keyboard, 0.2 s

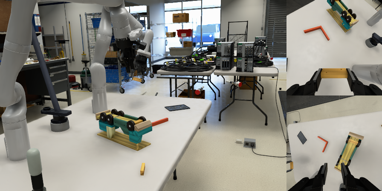R -66 144 1163, 13 94 32, -37 35 -86, 34. L -48 279 1653, -22 84 -49, -95 -31 -10, 57. Camera 509, -1 24 97, 100 4 0

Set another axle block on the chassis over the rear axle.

R> a1 f3 L> d4 r15 s45 k5 e3 x9
